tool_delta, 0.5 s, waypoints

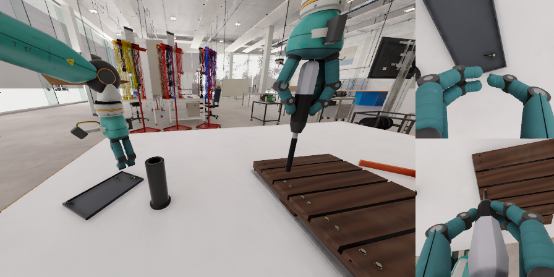R 187 36 286, 1 100 1, 100 -1 8, 18, tips 0 -18 144, 12 17 146, -12 19 146. L -246 210 354, 0 100 1, -72 0 69, 6, tips 0 12 130, 12 -11 131, -12 -11 131. Base. Head -4 20. Camera 257, 0 34 94, 100 0 0

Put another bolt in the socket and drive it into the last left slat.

R500500499500500500485t500527486i500479490m500478491 L507494500499498570499t500500499i500500500m500500500 B500500500 E501500
